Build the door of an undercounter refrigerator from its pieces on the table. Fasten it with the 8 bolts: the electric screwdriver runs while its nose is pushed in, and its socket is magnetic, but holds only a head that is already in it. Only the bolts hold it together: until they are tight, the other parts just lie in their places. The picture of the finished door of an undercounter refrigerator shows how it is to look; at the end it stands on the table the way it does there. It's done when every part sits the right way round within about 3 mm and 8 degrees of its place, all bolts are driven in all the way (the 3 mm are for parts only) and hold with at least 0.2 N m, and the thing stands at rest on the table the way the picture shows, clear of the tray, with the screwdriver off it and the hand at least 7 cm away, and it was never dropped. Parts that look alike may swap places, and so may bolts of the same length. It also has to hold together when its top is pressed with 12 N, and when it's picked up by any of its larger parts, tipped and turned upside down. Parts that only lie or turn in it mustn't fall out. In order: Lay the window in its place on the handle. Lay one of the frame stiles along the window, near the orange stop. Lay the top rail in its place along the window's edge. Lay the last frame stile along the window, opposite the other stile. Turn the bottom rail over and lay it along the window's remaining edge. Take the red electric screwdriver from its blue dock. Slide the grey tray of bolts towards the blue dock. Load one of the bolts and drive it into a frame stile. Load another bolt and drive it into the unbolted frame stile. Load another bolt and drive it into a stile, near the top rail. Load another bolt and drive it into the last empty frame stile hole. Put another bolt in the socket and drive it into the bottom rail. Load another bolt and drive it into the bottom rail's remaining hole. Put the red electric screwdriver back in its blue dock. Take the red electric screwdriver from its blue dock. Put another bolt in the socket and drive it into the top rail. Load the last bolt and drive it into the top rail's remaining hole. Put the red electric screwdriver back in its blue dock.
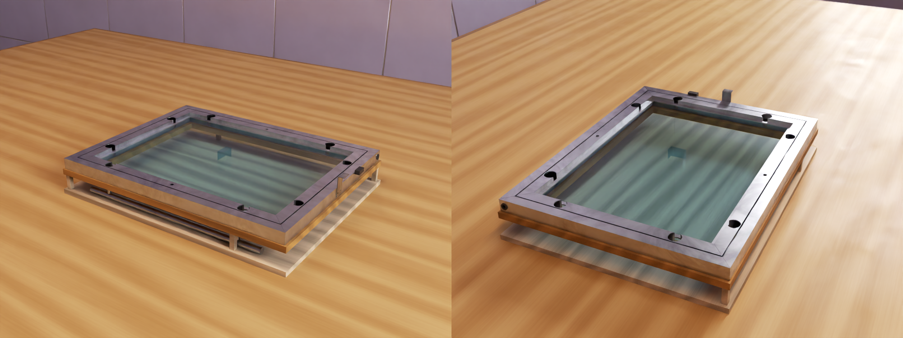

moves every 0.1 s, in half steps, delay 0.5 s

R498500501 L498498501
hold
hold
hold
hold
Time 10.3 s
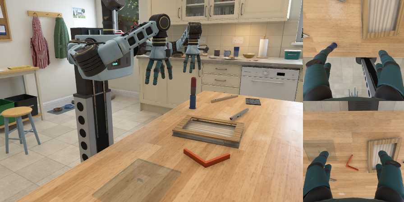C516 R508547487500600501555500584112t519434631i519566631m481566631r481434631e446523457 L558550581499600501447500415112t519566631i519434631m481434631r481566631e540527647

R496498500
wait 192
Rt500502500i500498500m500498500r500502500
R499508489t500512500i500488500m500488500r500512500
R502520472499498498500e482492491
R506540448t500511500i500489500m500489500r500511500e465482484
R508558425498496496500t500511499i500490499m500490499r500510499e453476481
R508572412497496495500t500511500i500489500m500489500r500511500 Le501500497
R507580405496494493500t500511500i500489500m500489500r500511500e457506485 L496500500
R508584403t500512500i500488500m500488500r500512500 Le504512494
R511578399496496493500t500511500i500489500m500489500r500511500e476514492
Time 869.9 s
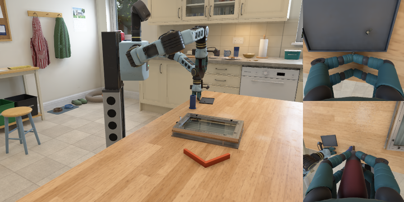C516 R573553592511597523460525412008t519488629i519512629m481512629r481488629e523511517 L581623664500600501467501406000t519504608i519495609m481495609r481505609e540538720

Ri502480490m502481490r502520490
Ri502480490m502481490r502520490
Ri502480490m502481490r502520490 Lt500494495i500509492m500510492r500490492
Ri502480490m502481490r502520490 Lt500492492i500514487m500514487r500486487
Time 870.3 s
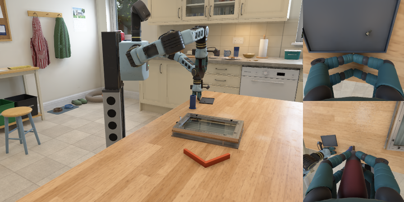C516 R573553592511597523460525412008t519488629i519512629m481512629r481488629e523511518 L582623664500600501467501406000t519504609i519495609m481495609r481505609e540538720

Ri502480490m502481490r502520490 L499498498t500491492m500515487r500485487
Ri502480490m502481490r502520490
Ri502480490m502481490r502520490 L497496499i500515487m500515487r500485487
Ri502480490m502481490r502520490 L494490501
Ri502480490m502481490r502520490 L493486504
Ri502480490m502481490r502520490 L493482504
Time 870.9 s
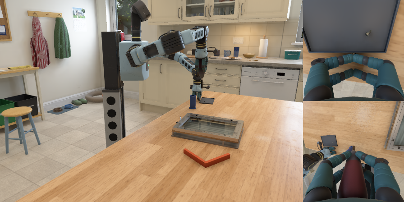C516 R573553592511597523460525412008t519488629i519512629m481512629r481488629e523511518 L582623664500600501467501406000t519504608i519495609m481495609r481505609e540538720

Ri502480490m502481490r502520490 L492482502
Ri502480490m502481490r502520490 L494486501
Ri502480490m502481490r502520490
Ri502480490m502481490r502520490
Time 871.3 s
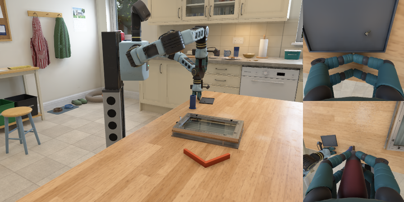C516 R574553592511597523460525412008t519488629i519512629m481512629r481488629e523511518 L582622663500600501467501406000t519504608i519495609m481495609r481505609e540538720

Ri502480490m502481490r502520490
Ri502480490m502481490r502520490
Ri502480490m502481490r502520490
Ri502480490m502481490r502520490
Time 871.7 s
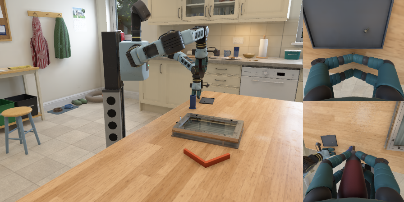C516 R573553592511597523460525412008t519488629i519512629m481512629r481488629e523511517 L581620664500600501467501406000t519504608i519495609m481495609r481505609e539537721

Ri502480490m502481490r502520490
Ri502480490m502481490r502520490
Ri502480490m502481490r502520490
Ri502480490m502481490r502520490
Ri502480490m502481490r502520490
Ri502480490m502481490r502520490
Ri502480490m502481490r502520490
Ri502480490m502481490r502520490
Ri502480490m502481490r502520490
Ri502480490m502481490r502520490
Ri502480490m502481490r502520490
Ri502480490m502481490r502520490
Ri502480490m502481490r503520490 Li500515486
Ri503480490m503481490r503520490
Ri503480490m503481490r503520490
Ri503480490m503481490r503520490
Ri503480490m503481490r503520490
Ri503480490m503481490r503520490
Ri503480490m503481490r503520490
Ri503480490m503481490r503520490
Ri503480490m503481490r503520490
Ri503480490m503481490r503520490
Ri503480490m503481490r503520490
Ri503480490m503481490r503520490
Ri503480490m503481490r503520490
Ri503480490m503481490r503520490
Ri503480490m503481490r503520490
Ri503480490m503481490r503520490
Ri503480490m503481490r503520490
Ri503480490m503481490r503520490
Ri503480490m503481490r503520490 L498498501500502500500
Ri503480490m503481490r503520490 L498500501500528500500
Ri503480490m503481490r503520490 L498500501500558500500e504494494
Ri503480490m503481490r503520490 L498500501500582500500
Ri503480490m503481490r503520490 L499498498500588500500
Ri503480490m503481490r503520490 L497496499495570498500
Ri503480490m503481490r503520490 L497492499487544495500
Ri503480490m503481490r503520490 L496486502478526495500
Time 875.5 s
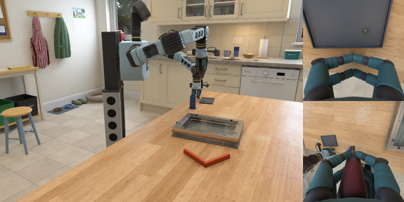C516 R573553592511597523460525412008t519488629i519512629m481512629r481488629e523511517 L581619664500600501463501407000t519504608i519495609m481495609r481505609e539537721

Rt498510496i503480490m503481490r503520490 L495484504470522497500
Ri503480490m503481490r503520490 L496482502464524495500
Ri503480490m503481490r503520490 L496480502462524494500
Ri503480490m503480490r503520490 L498480501462524494500
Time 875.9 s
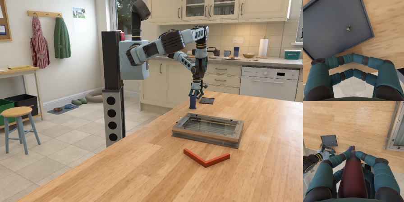C516 R573553592511597523460525412008t519488629i519512629m481512629r481488629e523510517 L581619664500600500425500434000t519504608i519495609m481495609r481505609e539536721

Ri503480490m503480490r503520490 L496482502461524497500
Rt499511495i503480490m503481490r503520490 L497484499460526495500
Ri503480490m503481490r503520490 L497486499460526495500i500514486
Ri503480490m503481490r503520490 L497486499462526494500
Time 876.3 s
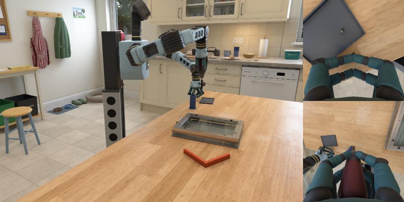C516 R573553592511597523460525412008t519488629i519512629m481512629r481488629e523510517 L581617663501599485415493447000t519504608i519495609m481495609r481505609e534537728

Ri503480490m503480490r503520490 L497486499462526494500
R498498505i503480490m503480490r503520490 L498486496462524494500
R497500512i503480490m503481490r503520490 L497486495460524495500
R499502534i503480490m503481490r503520490 L497486495460524495500
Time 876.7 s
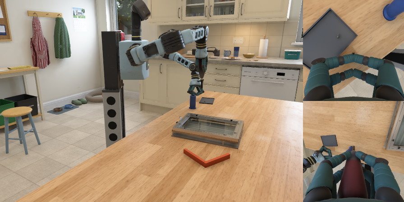C516 R573553592511597523460525412008t519488629i519512629m481512629r481488629e523510517 L581614663500593462408485463000t519504608i519495608m481495609r481505609e528539734

R499506556i503480490m503481490r503520490 L497488495460526495500
R499510585i503480490m503480490r503520490 L499488494462526494500e509526487
R498514606i503480490m503480490r503520490e551486573 L499490494462526494500
R498516619i503480490m503480490r503520490 L498490492461526493500i500514487
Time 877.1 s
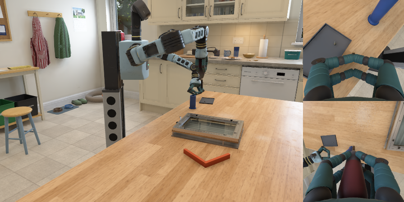C516 R574553592511597523460525412008t519488629i519512629m481512629r481488629e523510517 L581612662495582443404482481000t519504608i519495608m481495609r481505609e524542736

R498516623i503480490m503481490r503520490 L496490493459526493500
R499518625i503481490m503481490r503519490 L494492492460526495500
R498520623i503481490m503481490r503519490 L494492492462524494500t500493495i500511490m500512490r500488490
R500520623i503481490m503481490r503519490 L496494491462524494500t500495496i500509492m500510492r500490492e520546455
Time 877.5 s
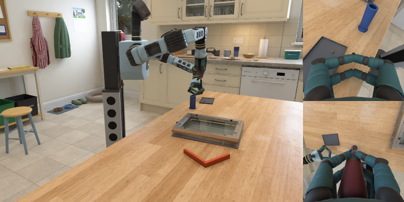C516 R574554601511597522460525412008t519488629i519512629m481512629r481488629e528509523 L580610660487567427402482500000t519504608i519495608m481495609r481505609e523547736

R501518620i503481490m503481490r503519490e528502607 L496494491463524493500t500497498i500506495m500507495r500493495
R501514602i503481490m503481490r503519490 L494496492469522495500t500499500i500503498m500504498r500496498e519548444
R499512580i503481490m503481490r503519490 L494496492474516497500r500496497
R499508552i503481490m503481490r503519490 L494500492484510499500t500498499
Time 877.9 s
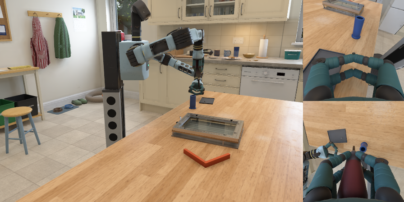C516 R574558622511597522460524412008t519488629i519512629m481512629r481488629e537507539 L580608659477549416403488519000t519504608i519496608m481495609r481505609e526553732

R499504530i503481490m503481490r503519490 Lm500505496r500495496
R499500512504500498500i503481490m503481490r503519490 L496498495t500497498i500504497m500506496r500494496
Ri503481490m503481490r503519490 Lm500507495r500493495
R497496499i503481490m503481490r503519490 Lt500497497i500505496
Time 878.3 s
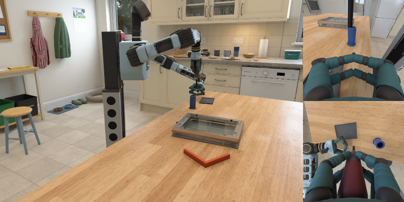C516 R575562642511597522460524412008t519488629i519512629m481512629r481488629e543507557 L580607658466531411406497535000t519504608i519495608m481494609r481505609e529560724

Ri503481490m503481490r503519490 Lt500496497i500506495m500508494r500492494
Ri503481490m503481490r503519490
Ri503481490m503481490r503519490 Li500507494m500509493r500491493
Ri503481490m502481490r503519490 Lt500497498i500505497m500507495r500493495
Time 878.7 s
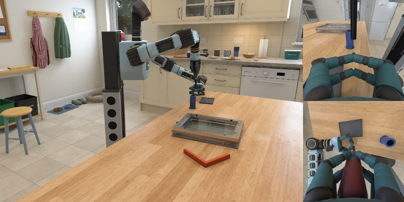C516 R575563650511597522460525412008t519488629i519512629m481512629r481488629e544508564 L579607657462525411408500539000t519504609i519495608m481494610r481506610e530563720

Ri502481490m502481490r503519490 Lt500498499i500503498m500504497r500496497
Ri502481490m502481490r502519490
Ri502481490m502481490r502519490
Ri502481490m502481490r502519490 Lt500498498m500505496r500495496
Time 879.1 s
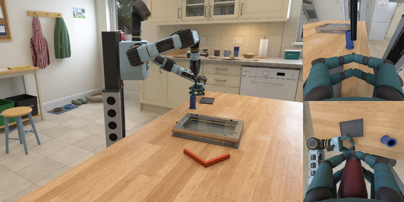C516 R575563650511597523460526412008t519488629i519512629m481512629r481488629e544508564 L579606657462525411408500539000t519504609i519495608m481494609r481505609e530563720

Ri502481490m502481490r502519490 Lt500497498i500504497m500506496r500494496
Ri502481490m502481490r502519490 Lm500506495r500494495
Ri502481490m502481490r502519490 Lt500497497i500505496m500507495r500493495
Ri502481490m502481490r502519490 Li500506495m500508494r500492494
Ri502481490m502481490r502519490 Lt500496497
Ri502481490m502481490r502519490 Lt500495496m500509493r500491493
Ri502481490m502481490r502519490 Li500507494
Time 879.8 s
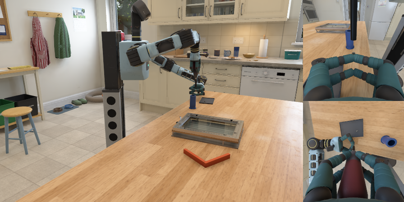C516 R575563650511597523460526412008t519488629i519512629m481512629r481488629e544508564 L579606657462525411408500539000t519504609i519495609m481494609r481506609e530563720

Ri502481490m502481490r502519490 Li500508494
Ri502481490m502481490r502519490 Lm500510492r500490492
Ri502481490m502481490r502519490 Lt500497497i500505496m500507495r500493495
Ri502481490m502481490r502519490 Lt500498499i500502498m500504497r500496497
Ri502481490m502481490r502519490
Ri502481490m502481490r502519490
Ri502481490m502481490r502519490 Li500503497r500495496
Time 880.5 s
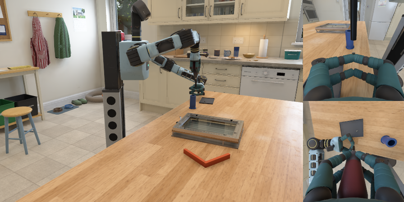C516 R575563650511597523460526412008t519488629i519512629m481512629r481488629e544508564 L579606657462525411408500539000t519504608i519495608m481495609r481505609e530563720

Ri502481490m502481490r502519490 Lt500498498i500504497m500506496r500494496
Ri502481490m502481490r502519490 Lt500497498i500505497
Ri502481490m502481490r502519490 Li500505496m500507495r500493495
Ri502481490m502481490r502519490 Lt500497497i500506495
Ri502481490m502481490r502519490 Lt500496497m500508494r500492494
Ri502481490m502481490r502519490 Li500507495
Ri502481490m502481490r502519490 Lt500495496i500508494m500509493r500491493
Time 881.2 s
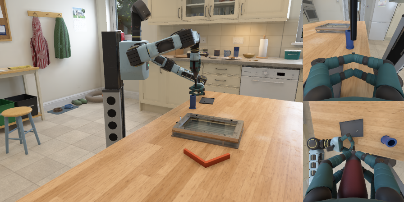C516 R575563650511597523460526412008t519488629i519512629m481512629r481488629e544508564 L579606657462525411408500539000t519504609i519495608m481494609r481506609e530563720

R497502499i502481490m502481490r502519490 Lm500510493
R497510499i502481490m502481490r502519490 Li500509493m500510492r500490492
R496520502i502481490m502481490r502519490 Lt500494495m500511491r500489491
R496524502i502481490m502481490r502519490 Lt500496497i500507495m500508494r500492494
R499522503i502481490m502481490r502519490 Lt500497498i500505496m500506495r500494495
R499516503i502481490m502481490r502519490 Lt500499499i500503498m500504497r500496497
R500510500i502481490m502481490r502519490 L497496499
R500506500i502481490m502481490r502519490
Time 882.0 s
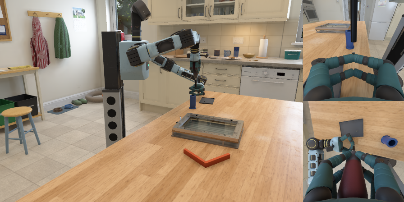C516 R575564650511597523460526412008t519488629i519512629m481512629r481488629e544508564 L579606657462525411408500539000t519504608i519495608m481495609r481505609e530563720

R498502496501514502500i502481490m502481490r502519490 Lt500498499r500495497
R496500495504536507500i502481490m502481490r502519490 Lt500497498i500504497m500506496r500494496
R493498495506558513500i502481490m502481490r502519491
R493496499507570514500i502481490m502481490r502519491 Lt500496497i500505496m500507495r500493495
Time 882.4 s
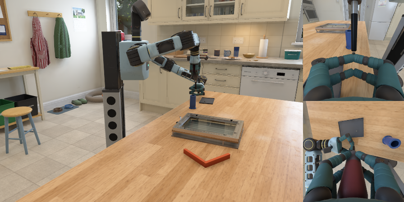C516 R575569651511597523460526412008t519488629i519512629m481512629r481488629e544510565 L579606657462525411408500539000t519504609i519495608m481494609r481506609e530563720

R495496503505574515500i502481490m502481490r502519491 Li500506496r500492495
R498496505506574517500i502481490m502481490r502519490 Li500506495m500508494r500492494
R500498504506572517500i502481490m502481490r502519490 Lt500495497i500507495
R502496499508574516500i502481490m502481490r502519490 Lt500495496i500507494m500509493r500491493
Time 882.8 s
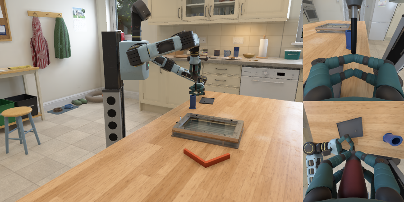C516 R575569651512597523449526418008t519488629i519512629m481512629r481488629e544510565 L579606657462525411408500539000t519505609i519495609m481494609r481506609e530563720

R502498495508574516500i502481490m502481490r502519490e495486509 Li500508494
R499498494508574516500i502481490m502481490r502519490 Lt500494495i500508493m500510492r500490492
R496500493508574516500i502481490m502481490r502519491 Li500509493m500511492
R496498495507574514500i502481490m502481490r502519491 Li500509492m500511491r500489491
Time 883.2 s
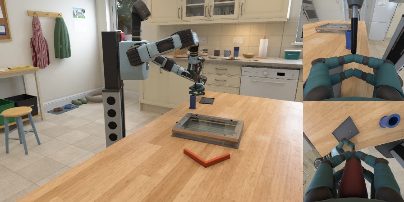C516 R575569652512597522417522448008t519488629i519512629m481512629r481488629e544509566 L579606657462525411408500539000t519504609i519495608m481494609r481505609e530563720

R495500498505574515500i502481490m502481490r502519491 L497498499i500510492
R496498502505572515500i502481490m502481490r502519491 Lt500493494i500511491m500512490r500488490
R497498504506574517500i502481490m502481490r502519491
R499498503508574516500i502481490m502481490r502519490 L497500499t500492493i500511490m500513489r500487489
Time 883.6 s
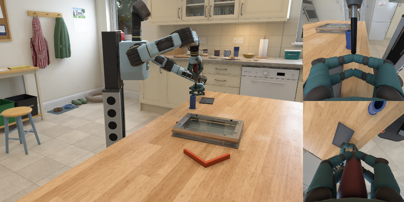C516 R576569651512597521401514490008t519488629i519512629m481512629r481488629e543506567 L579606657462525411408500539000t519504609i519495608m481495609r481505609e530563720

R498498501508574516500i502481490m502481490r502519490
R497500499508574516500i502481490m502481490r502519490 Li500512489
R497498499504560513500i502481490m502481490r502519490 Lm500514488r500486488
R497498499504536507500i502481490m502481490r502519490 Lt500493494i500510491m500512490r500488490
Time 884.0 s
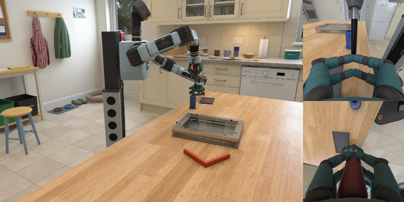C516 R576570651511597520406504533008t519488629i519512629m481512629r481488629e542505568 L579606657462525411408500539000t519504609i519495608m481495609r481505609e530563720

Ri502481490m502481490r502519490
R498498496i502481490m502481490r502519490 Li500511491
Ri502481490m502481490r502519490 Li500511490m500513489r500487489
Ri502481490m502481490r502519490 Lt500492494i500512490
